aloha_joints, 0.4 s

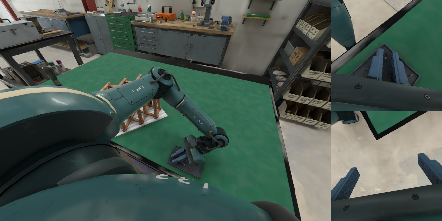R joints 116 65 -105 115 -77 93 -41, 398 -290 270, 0 0 -100, 100 0 0, 110. L joints 78 18 -120 89 -75 99 -149, 293 174 22, -57 50 -65, 66 75 0, 14. Torso joints 381. Base. Head 41 45. Camera 91 53 551, 54 46 -71, 65 -76 0
[1.368, 0.314, -2.101, 1.557, -1.309, 1.728, -2.608, 0.13, 2.020, 1.134, -1.828, 2.003, -1.342, 1.631, -0.723, 1.00, 0.381, 0.000, 0.000, 0.000, 0.713, 0.784]

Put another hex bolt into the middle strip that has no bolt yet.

[1.361, 0.310, -2.103, 1.548, -1.313, 1.725, -2.612, 0.13, 2.021, 1.132, -1.829, 2.004, -1.345, 1.633, -0.718, 1.00, 0.381, 0.000, 0.000, 0.000, 0.711, 0.784]
